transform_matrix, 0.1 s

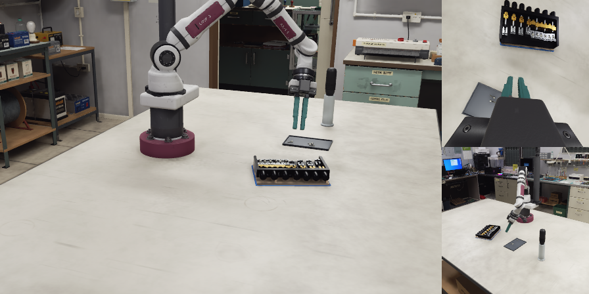R 382 130 85, 6 -46 -89, -94 -33 11, 11. Camera 661 -1350 532, -32 89 -33, 94 34 1
matrix: 0.346 -0.936 0.059 0.382 -0.823 -0.333 -0.461 0.130 0.451 0.111 -0.886 0.085; gripper: 0.011

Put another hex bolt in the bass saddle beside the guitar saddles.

matrix: 0.067 -0.997 0.045 0.377 -0.927 -0.079 -0.366 0.146 0.368 -0.018 -0.930 0.082
